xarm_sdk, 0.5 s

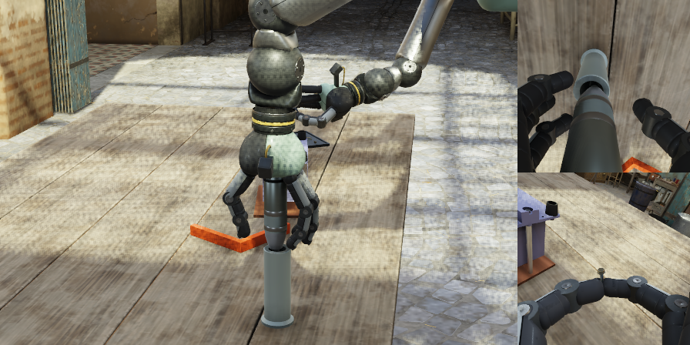R 489 -217 130, 77 60 -22, 64 -68 36, 0, tips 0 -8 128, 23 93 137, 0 5 130, -23 89 139. L 404 540 141, 4 1 -100, 100 0 4, 73, tips 0 37 145, 23 -36 147, 0 -54 147, -23 -36 146. Camera 193 1647 568, 19 -94 -29, -98 -20 -1
right.set_servo_cartesian([488.5, -216.7, 129.6, 121.9, -64.9, 98.7])
right.set_gripper_position(0)
right.move_thumb(0.0, -8.2, 128.4)
right.move_index(23.0, 92.9, 137.3)
right.move_middle(0.0, 5.2, 130.5)
right.move_ring(-23.0, 88.8, 139.0)
left.set_servo_cartesian([403.8, 540.4, 141.3, 177.8, -0.3, 90.0])
left.set_gripper_position(493)
left.move_thumb(0.0, 37.1, 144.9)
left.move_index(23.0, -36.2, 146.7)
left.move_middle(0.0, -53.6, 146.7)
left.move_ring(-23.0, -36.2, 146.2)

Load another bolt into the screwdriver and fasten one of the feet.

right.set_servo_cartesian([489.3, -215.6, 129.4, 122.0, -64.9, 98.6])
right.move_thumb(0.0, -5.3, 125.7)
right.move_index(23.0, 94.0, 136.4)
right.move_middle(0.0, 2.2, 129.5)
right.move_ring(-23.0, 88.2, 139.7)
left.set_servo_cartesian([401.0, 541.2, 140.6, 178.1, -0.5, 90.0])
left.set_gripper_position(502)
left.move_thumb(0.0, 37.3, 144.9)
left.move_index(23.0, -36.1, 146.7)
left.move_middle(0.0, -54.4, 146.8)
left.move_ring(-23.0, -36.0, 146.1)
